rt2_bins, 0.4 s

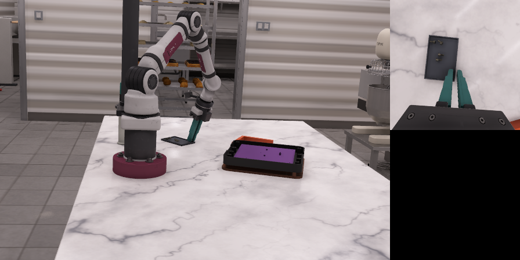R 202 380 18, -24 25 -94, 74 67 -1, 10. Camera -8 -1574 498, 11 97 -22, 99 -10 5

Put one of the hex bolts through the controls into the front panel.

0 128 128 133 128 128 128 199
